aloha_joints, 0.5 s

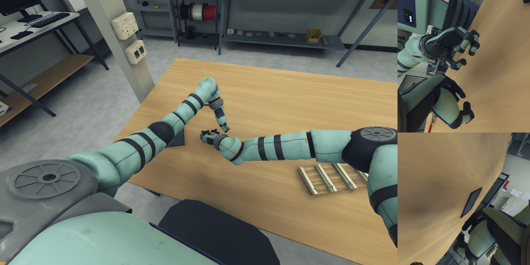R joints 88 18 -106 93 -2 -41 31, 480 155 65, 88 28 -37, -39 88 -26, 4, tips 15 27 90, 15 51 92, 6 37 62. L joints 55 16 -13 53 118 -130 -82, 537 95 40, 18 -35 -92, 82 57 -6, 4, tips 15 -28 91, 15 -52 92, 6 -37 62. Torso joints 228. Base. Head 23 48. Camera 140 34 580, 50 26 -83, 39 -92 -6
[0.960, 0.274, -0.225, 0.927, 2.056, -2.267, -1.424, 0.05, 0.015, -0.028, 0.091, 0.015, -0.052, 0.092, 0.006, -0.037, 0.062, 1.533, 0.311, -1.852, 1.617, -0.034, -0.715, 0.541, 0.05, 0.015, 0.027, 0.090, 0.015, 0.051, 0.092, 0.006, 0.037, 0.062, 0.228, 0.000, 0.000, 0.000, 0.404, 0.838]

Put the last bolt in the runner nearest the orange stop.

[0.964, 0.270, -0.226, 0.923, 2.050, -2.264, -1.424, 0.05, 0.015, -0.028, 0.090, 0.015, -0.052, 0.092, 0.006, -0.037, 0.062, 1.530, 0.318, -1.851, 1.621, -0.041, -0.712, 0.542, 0.05, 0.015, 0.027, 0.090, 0.015, 0.051, 0.092, 0.006, 0.037, 0.062, 0.228, -0.019, 0.100, 0.076, 0.403, 0.838]
